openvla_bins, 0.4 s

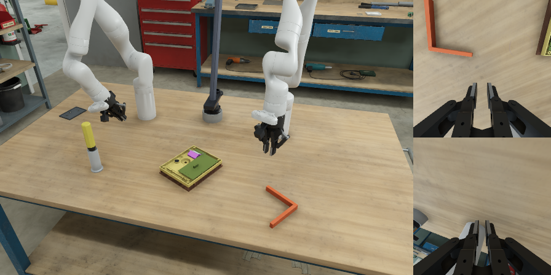R -389 -96 1452, 35 52 78, -94 17 30, 11. L 224 37 1135, 1 84 54, -75 -35 56, 18. Camera 812, -1 -83 -55

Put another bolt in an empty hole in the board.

82 114 152 141 166 202 33 128 128 128 128 128 128 54
